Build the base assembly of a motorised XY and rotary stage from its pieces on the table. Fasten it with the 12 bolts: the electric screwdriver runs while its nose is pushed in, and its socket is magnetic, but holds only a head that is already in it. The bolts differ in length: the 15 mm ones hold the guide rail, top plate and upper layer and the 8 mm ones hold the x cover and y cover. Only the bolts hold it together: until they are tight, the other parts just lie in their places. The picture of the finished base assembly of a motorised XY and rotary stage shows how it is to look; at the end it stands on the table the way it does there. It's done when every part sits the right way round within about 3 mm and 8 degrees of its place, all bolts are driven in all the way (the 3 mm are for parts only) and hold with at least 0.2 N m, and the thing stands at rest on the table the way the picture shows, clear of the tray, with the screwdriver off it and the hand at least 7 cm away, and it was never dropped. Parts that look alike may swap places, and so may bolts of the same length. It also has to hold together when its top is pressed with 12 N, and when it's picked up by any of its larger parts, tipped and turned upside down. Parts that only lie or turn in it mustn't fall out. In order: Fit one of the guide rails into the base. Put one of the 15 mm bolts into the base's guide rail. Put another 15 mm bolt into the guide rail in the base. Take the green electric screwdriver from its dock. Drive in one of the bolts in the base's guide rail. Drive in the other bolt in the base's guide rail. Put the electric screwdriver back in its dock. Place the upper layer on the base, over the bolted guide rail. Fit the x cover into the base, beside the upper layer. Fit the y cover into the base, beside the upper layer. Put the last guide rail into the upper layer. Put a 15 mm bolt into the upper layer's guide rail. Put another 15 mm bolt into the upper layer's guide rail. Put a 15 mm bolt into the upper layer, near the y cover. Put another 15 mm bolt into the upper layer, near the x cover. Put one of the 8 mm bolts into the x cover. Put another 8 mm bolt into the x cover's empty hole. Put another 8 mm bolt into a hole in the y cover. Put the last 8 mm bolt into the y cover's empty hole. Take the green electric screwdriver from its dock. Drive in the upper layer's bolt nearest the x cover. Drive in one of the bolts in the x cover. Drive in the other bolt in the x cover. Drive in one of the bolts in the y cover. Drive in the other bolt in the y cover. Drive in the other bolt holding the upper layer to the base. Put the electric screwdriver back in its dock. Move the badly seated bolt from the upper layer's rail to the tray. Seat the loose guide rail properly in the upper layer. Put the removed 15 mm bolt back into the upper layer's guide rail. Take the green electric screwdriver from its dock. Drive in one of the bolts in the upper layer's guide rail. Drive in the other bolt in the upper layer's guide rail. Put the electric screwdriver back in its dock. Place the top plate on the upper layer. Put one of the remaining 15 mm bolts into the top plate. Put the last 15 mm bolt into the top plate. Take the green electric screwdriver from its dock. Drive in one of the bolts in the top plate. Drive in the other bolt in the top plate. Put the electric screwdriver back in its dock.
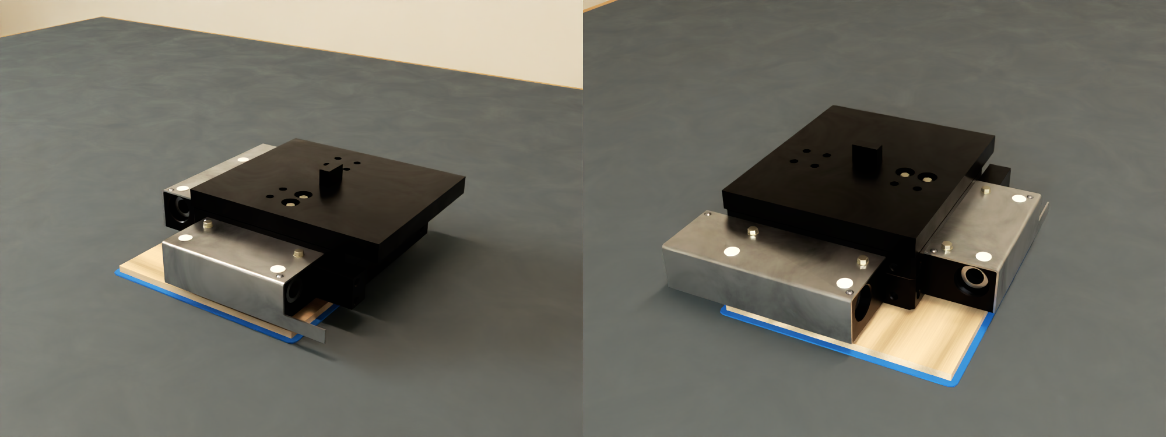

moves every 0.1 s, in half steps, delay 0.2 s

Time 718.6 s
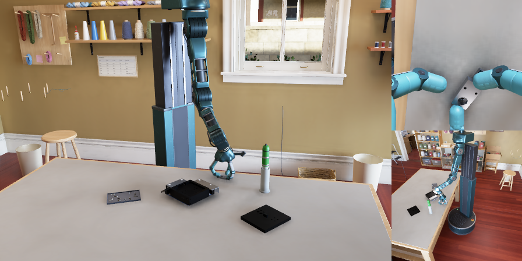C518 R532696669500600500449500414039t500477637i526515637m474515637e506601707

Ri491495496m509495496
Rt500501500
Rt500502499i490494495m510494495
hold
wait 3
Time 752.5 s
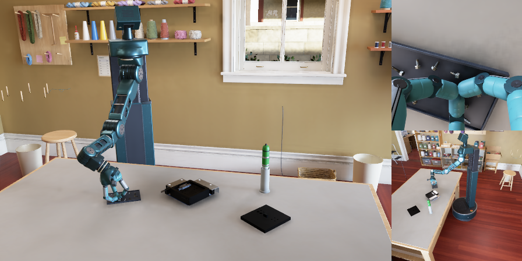C518 R409696619520598507403519512001t500493635i509505636m492505637e396633680

hold
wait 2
R500500500
R500498500
R500494500
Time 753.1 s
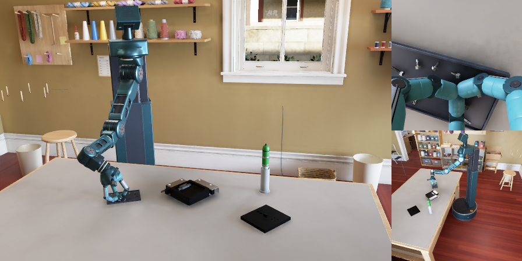C518 R409696619520598507403519512001t500493634i508505636m492504637e397633680

R500490500
R500488500
hold
hold
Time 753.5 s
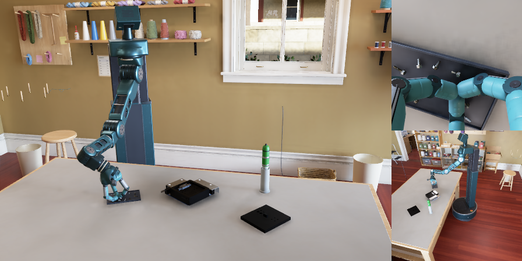C518 R409695619520598507403519512001t500493634i508505636m492504637e397633680

hold
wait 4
R502496501m504497497
R506488500501504504500i496497497m504497497
R515482501501508509500i496497497m504497497
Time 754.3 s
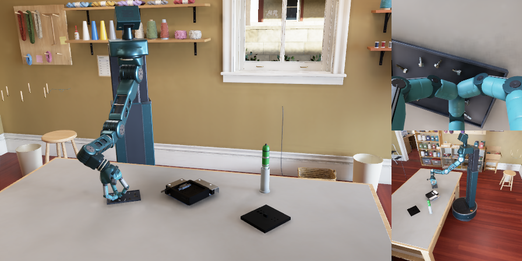C518 R409694619520598507403519512001t500493634i508505636m492504637e397633680

R525486500503514516500i496497497m504497497
R535492501503520522500i496497497m504497497
R542496501505522525500i496497497m504497497
R542496501504524527500i496497497m504497497
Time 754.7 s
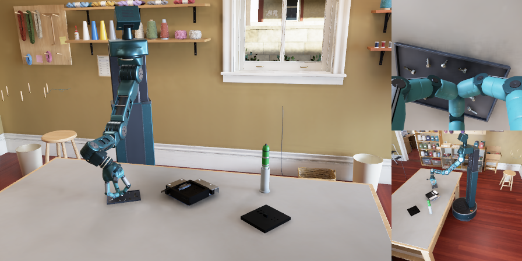C518 R411691619515599507403513518000t500493635i508505636m492504637e400636682

R540496498504524527500i496497497m504497497
R540496498502526526500i496497497m504497497
R540496498502526526500i496497497m504497497
R540498500503524524500t500502500i496497497m504497497
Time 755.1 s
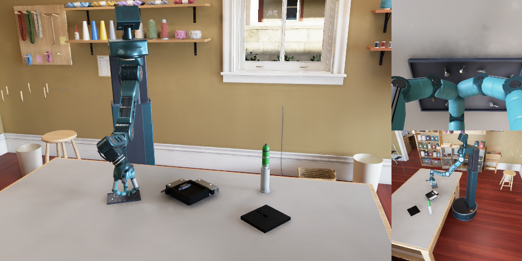C518 R419691619498600509406495534000t500493635i508505636m492504637e409639685

R535502501503518522500i496497497m504497497
R530508499501514517500i496497497m504497497
R520518498501510511500i496496496m504497496
R514522496i496496496m504497496
